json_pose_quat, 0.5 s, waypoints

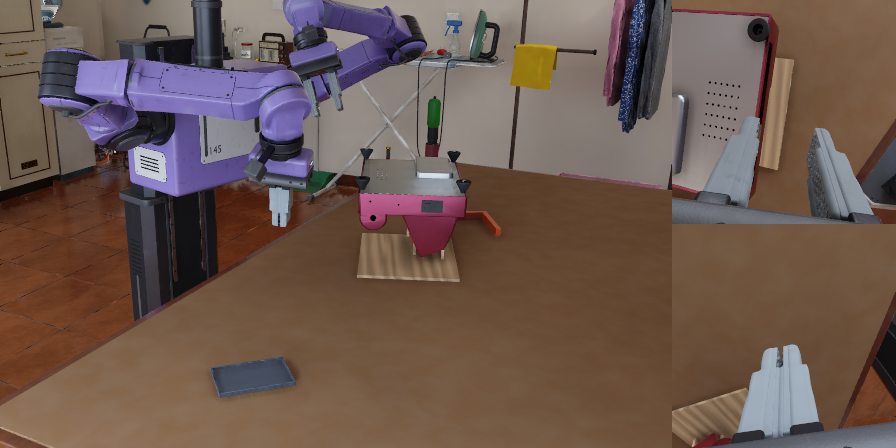R 495 -232 193, -18 17 -97, -87 -49 8, 3. L 343 56 318, 41 -10 -91, -79 -54 -30, 38. Base. Camera 1325 -1069 587, -61 72 -33, 76 65 1
{"right": {"position": [0.495, -0.232, 0.193], "rotation": [0.025, -0.853, 0.506, 0.123], "gripper": 0.003}, "left": {"position": [0.343, 0.056, 0.318], "rotation": [0.058, -0.853, 0.475, -0.207], "gripper": 0.038}, "base": [0.000, 0.000, 0.000]}

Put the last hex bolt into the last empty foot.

{"right": {"position": [0.435, -0.102, 0.279], "rotation": [0.159, -0.913, 0.319, 0.198], "gripper": 0.000}, "left": {"position": [0.354, -0.028, 0.352], "rotation": [0.040, -0.881, 0.329, -0.337]}}
